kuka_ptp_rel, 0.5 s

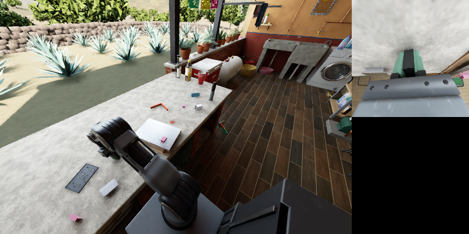R joints -7 57 75 -3 68 -8, 550 48 31, -33 -9 -94, 28 -96 0, 18. Torso joints 458. Base. Head -50 42. Camera -6 102 733, 48 -57 -67, -77 -64 0

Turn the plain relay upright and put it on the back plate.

PTP_REL {A1 0.74, A2 -6.35, A3 12.82, A4 -10.05, A5 -8.95, A6 -19.43}
GRIP(0.0)
